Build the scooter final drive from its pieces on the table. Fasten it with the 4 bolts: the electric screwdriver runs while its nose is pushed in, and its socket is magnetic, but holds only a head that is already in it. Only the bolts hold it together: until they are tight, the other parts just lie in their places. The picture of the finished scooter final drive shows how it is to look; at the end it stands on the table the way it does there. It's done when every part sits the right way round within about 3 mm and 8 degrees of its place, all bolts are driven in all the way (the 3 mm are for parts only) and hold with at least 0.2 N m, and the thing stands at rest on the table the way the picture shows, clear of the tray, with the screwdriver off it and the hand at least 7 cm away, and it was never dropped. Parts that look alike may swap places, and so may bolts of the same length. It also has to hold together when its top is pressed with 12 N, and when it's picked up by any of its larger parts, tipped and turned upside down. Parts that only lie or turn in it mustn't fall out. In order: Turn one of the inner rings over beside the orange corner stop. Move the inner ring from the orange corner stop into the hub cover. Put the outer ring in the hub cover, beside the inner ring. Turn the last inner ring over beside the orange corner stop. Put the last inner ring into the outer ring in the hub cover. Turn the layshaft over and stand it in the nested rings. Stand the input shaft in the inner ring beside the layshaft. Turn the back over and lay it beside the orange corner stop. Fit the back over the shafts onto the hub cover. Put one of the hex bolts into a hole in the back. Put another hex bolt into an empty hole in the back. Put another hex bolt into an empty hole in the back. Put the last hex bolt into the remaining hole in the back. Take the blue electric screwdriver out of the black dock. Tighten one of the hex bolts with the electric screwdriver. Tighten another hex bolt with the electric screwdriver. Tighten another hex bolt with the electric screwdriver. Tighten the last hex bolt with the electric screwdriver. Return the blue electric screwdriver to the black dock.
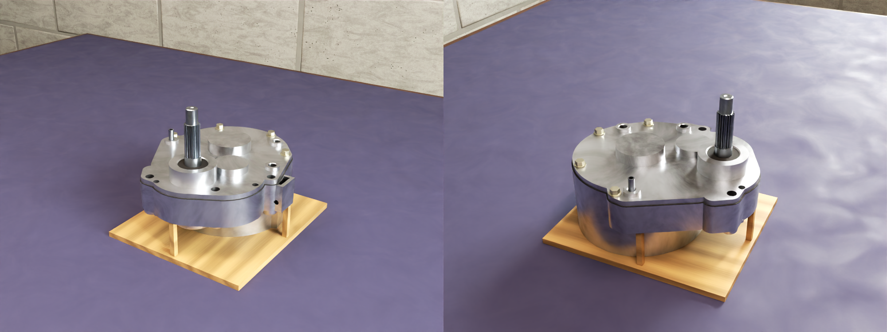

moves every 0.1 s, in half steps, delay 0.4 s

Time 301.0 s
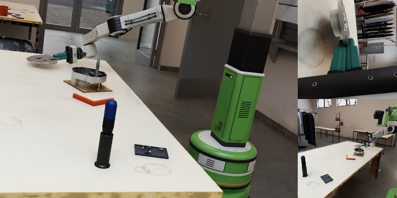C516 R386623830421518442485402490005e468562807

hold
hold
hold
hold
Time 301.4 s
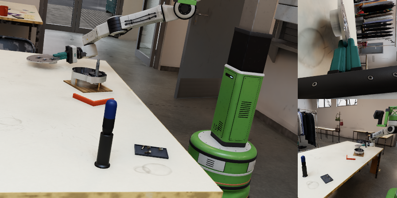C516 R386623830421517442486402490005e468562808

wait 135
R500494500
R500488500500500500500
R499478498505500496500
R498464499513496494500
R496454499519494493500
R496448499525492493500
R496448495529490494500e480460458
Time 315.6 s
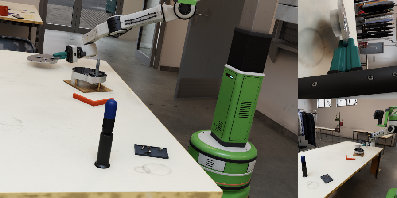C516 R386621830421521442484402487005e467560805

R495450495531486499500
R493454498532486503500
R496458499531484508500
R497462497532484510500
